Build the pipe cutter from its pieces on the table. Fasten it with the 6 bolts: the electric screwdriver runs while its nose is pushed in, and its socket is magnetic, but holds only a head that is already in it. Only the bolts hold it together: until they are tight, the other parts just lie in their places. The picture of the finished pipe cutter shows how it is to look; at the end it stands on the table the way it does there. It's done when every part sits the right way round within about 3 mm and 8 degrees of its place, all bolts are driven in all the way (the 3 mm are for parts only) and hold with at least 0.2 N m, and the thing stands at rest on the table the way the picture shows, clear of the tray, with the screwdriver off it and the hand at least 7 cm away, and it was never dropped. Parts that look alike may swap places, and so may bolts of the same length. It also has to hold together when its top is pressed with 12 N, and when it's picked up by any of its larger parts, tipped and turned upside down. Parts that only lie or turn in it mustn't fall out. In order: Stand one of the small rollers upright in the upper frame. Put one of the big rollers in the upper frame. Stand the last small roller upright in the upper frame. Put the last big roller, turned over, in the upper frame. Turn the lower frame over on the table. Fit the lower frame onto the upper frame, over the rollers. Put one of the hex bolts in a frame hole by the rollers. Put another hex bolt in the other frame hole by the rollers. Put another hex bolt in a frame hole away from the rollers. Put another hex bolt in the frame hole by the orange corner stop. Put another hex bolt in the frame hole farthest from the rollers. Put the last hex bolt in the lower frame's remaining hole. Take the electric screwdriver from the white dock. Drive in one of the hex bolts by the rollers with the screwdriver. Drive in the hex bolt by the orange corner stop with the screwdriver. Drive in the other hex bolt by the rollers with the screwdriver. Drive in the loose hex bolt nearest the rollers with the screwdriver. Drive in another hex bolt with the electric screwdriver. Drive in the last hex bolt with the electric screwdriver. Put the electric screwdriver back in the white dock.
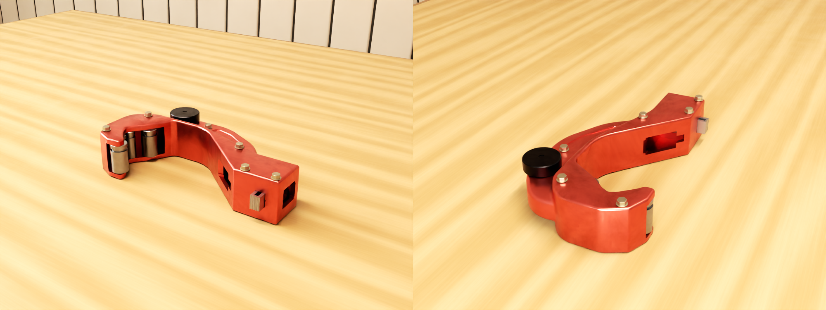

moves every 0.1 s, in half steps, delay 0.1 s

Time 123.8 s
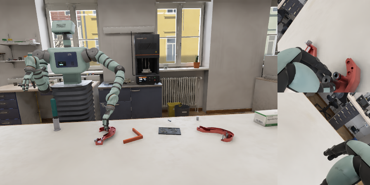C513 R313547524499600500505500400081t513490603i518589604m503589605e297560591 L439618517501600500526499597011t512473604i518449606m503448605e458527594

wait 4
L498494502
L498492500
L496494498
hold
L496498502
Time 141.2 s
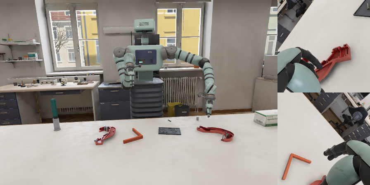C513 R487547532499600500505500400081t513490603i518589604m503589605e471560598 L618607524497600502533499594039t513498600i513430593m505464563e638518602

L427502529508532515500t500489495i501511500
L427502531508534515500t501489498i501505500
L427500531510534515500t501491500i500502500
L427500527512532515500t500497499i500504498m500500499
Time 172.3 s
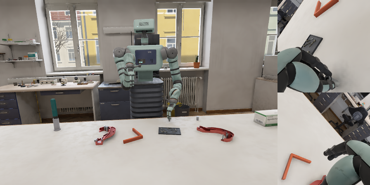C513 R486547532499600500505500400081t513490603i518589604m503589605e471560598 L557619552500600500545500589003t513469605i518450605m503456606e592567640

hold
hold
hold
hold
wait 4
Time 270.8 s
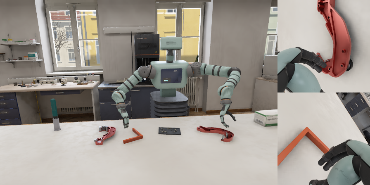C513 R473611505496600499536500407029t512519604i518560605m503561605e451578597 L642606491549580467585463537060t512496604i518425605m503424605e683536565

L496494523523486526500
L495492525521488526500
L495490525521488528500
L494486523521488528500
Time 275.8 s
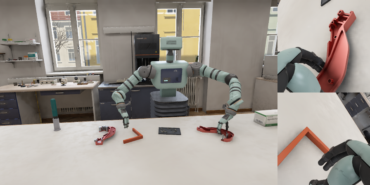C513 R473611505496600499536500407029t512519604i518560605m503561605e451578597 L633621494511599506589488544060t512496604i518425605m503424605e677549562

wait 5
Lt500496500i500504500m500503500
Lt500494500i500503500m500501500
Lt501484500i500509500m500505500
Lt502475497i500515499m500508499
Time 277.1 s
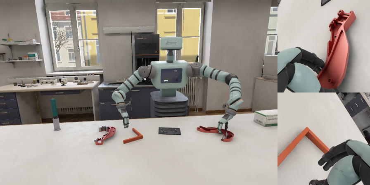C513 R473611505496600499536500407029t512519604i518560605m503561605e451578597 L633621494511599505589488544038t514484604i518432605m503434604e677549562

Lt502473492
Lt502469490i499524495m500510499
Lm500510498
Lt502469489
hold
hold
hold
hold
Lt501469489i500523494m501509498
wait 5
L500496504500508500500
L499494506500518500500
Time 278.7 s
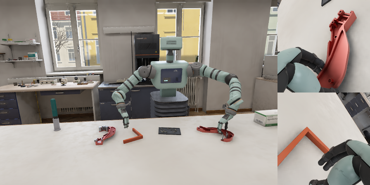C513 R473611505496600499536500407029t512519604i518560605m503561605e451578597 L633621494511599505589488544037t513484604i517433605m504435605e677549563

L497494508500528500500
L495496509500534500500
L495498509500536500500
L495498509500536500500
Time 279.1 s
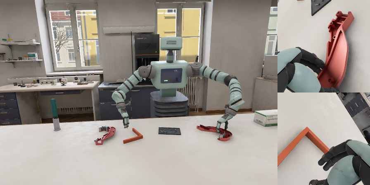C513 R473611505496600499536500407029t512519604i518560605m503561605e451578597 L633621495511599502596489524037t515484604i517433605m503436605e676550562

L495496509502536500500t499468489
L493494509502536498500
L491494509500536498500t497468489
L491494511500536500500
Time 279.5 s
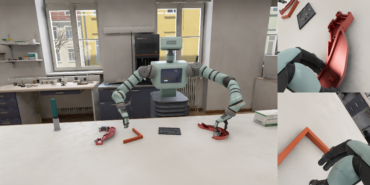C513 R473611505496600499536500407029t512519604i518560605m503561605e451578597 L631621496512599500599488498037t515484605i517433605m503436605e672552559

L489496511500534500500
L491496509500532498500
L493496509500526500500
L497496506500516500500
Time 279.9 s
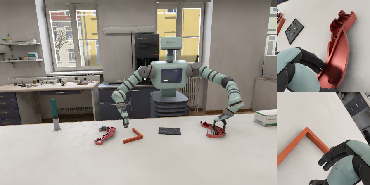C513 R473611505496600499536500407029t512519604i518560605m503561605e451578597 L629621498511599497596488474037t512484604i517433605m504435605e667553557

L499496506500508500500t501469489
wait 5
Lt501470490i500522495
Lt500485497i500511499m500504499
Lt500501500i499500500m500500501
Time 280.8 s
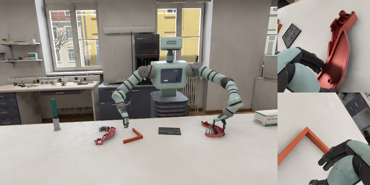C513 R473611505496600499536500407029t512519604i518560605m503561605e451578597 L629621498511599496594489469037t512484604i517433605m504435605e666554556

Li500499500m500499500
Lt500501500i500499500m500498500
L500496502t500501500i500498500
Lt500502500i500497500m500497500
Lt500511499i500491500m500492500
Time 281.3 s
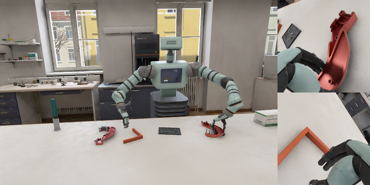C513 R473611505496600499536500407029t512519604i518560605m503561605e451578597 L629621498511599496594489469043t512487605i517431605m503433605e666554556

Lt500513499i501491500m500491500
Lt500509500i501495500m500494500
Lt500503500i501500500
Li500502500
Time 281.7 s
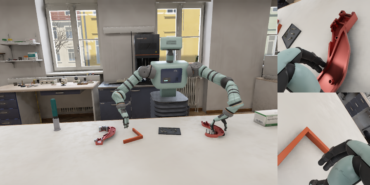C513 R473611505496600499536500407029t512519604i518560605m503561605e451578597 L629621498511599496594488469062t512498604i518422606m503425605e666554556

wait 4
L500494502
hold
L502492504e498490496
L504476504
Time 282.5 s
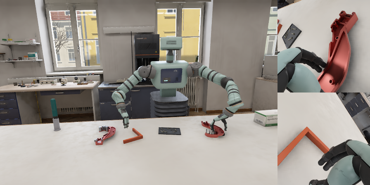C513 R473611505496600499536500407029t512519604i518560605m503561605e451578597 L629621498511599496594488469061t512497604i518424606m503424605e666553556

L507454505
L517438508
L531428509
L533436509
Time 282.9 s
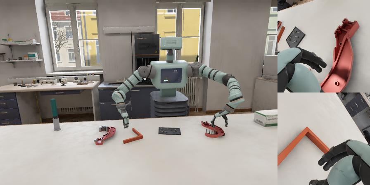C513 R473611505496600499536500407029t512519604i518560605m503561605e451578597 L630612499511599496594488469061t512497604i518424606m503424605e670548557

L525456507
L515476504
L504488504
hold
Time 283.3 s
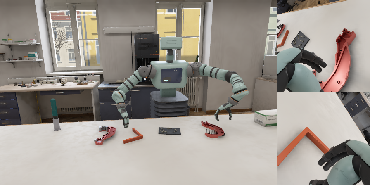C513 R473611505496600499536500407029t512519604i518560605m503561605e451578597 L636603500511599496594488469061t512497604i518424606m503424605e675543559

hold
hold
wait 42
B500495500
B500485500
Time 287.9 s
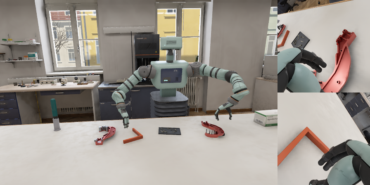C513 R473611505496600499536500407029t512519604i518560605m503561605e451578597 L636602500511599496594488469061t512497604i518424606m503424605e675542559

B500471500
B500459500
B501449500
B501443499
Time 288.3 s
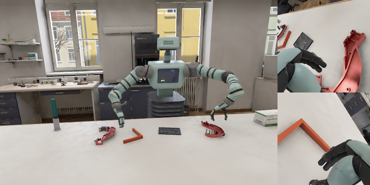C513 R463611504495600499536500407029t512519604i518560605m503561605e440578597 L625603499510599496594489469061t512497604i518424606m503424605e663542558

B500439499
B500440500
B500444500
B500451500
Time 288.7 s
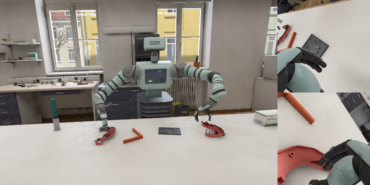C513 R436611502496600499536500407029t512519604i518560605m503561605e414578595 L598602498511599496594488468061t512497604i518424606m503424605e638542557

B501461500
B501474500
B500488500
hold
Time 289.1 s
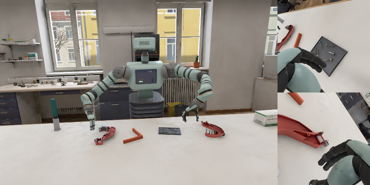C513 R418612501496600499536500407029t512519604i518560605m503561605e397578594 L580602496511599496594488468061t512497604i518424606m503424605e621542556

hold
hold
hold
hold
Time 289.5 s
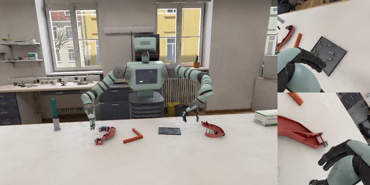C513 R419611502496600499536500407029t512519604i518560605m503561605e396578594 L581602497511599496594489469061t512497604i518424606m503424605e620542556

hold
hold
hold
hold
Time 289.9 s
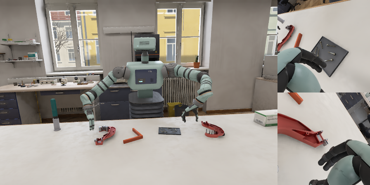C513 R418611501496600499536500407029t512519604i518560605m503561605e396578594 L580602497511599496594488468061t512497604i518424606m503424605e620542556

hold
hold
hold
hold
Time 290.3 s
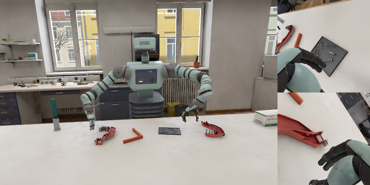C513 R418611501496600499536500407029t512519604i518560605m503561605e396578594 L581602497511599496594488468061t512497604i518424606m503424605e620542556

hold
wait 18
L504498504500492500500
L508498503500480502500
L514498502500472502500
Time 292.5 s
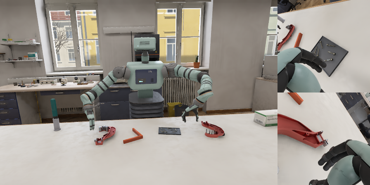C513 R418611501496600499536500407029t512519604i518560605m503561605e396578594 L581602497511599497595488471061t512497604i518424606m503424605e620542556

L517498504500466502500
L516498502500462504500
L516498502498462504500
L517500504498464504500
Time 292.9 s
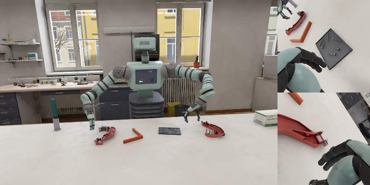C513 R418611501496600499536500407029t512519604i518560605m503561605e396578594 L584602497510600500599490495061t512497604i518424606m503424605e626542561

L517498504500464504500
L518498502500462502500
L516500502498464502500
L516500502498464504500
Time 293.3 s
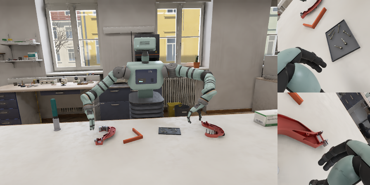C513 R418611501496600499536500407029t512519604i518560605m503561605e396578594 L588603497508600502597492523061t512497604i518424606m503424605e631541566

L516498502498462504500e516484520
L516498502498462502500
L515496504498464502500
L514498502498464502500
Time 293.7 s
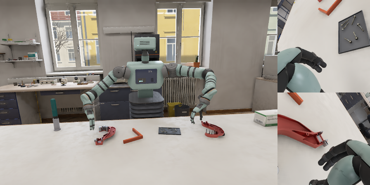C513 R418611501496600499536500407029t512519604i518560605m503561605e397578594 L591603497505600502586495550061t512497604i518424606m503424605e635538571

L514498501498464502500
L514498502498464502500
L516496502496462502500
L516496502496462500500
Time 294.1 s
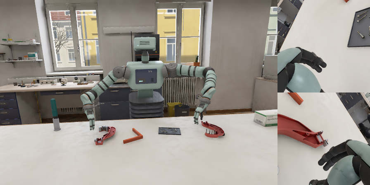C513 R418611501496600499536500407029t512519604i518560605m503561605e397578594 L594603498502600502569497572061t512497604i518424606m503424605e638535575

L514498502498464500500
L517498504498464502500
L517498504496462502500
L517498504496462500500
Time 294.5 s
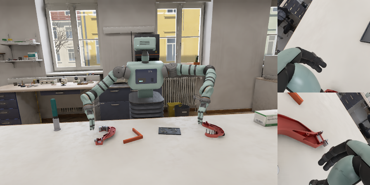C513 R418611501496600499536500407029t512519604i518560605m503561605e397578594 L598603498501600501546499589061t512497604i518424606m503424605e640531578

L514496502498462500500
L516496502498462500500
L516498502496462500500
L517498504496462500500
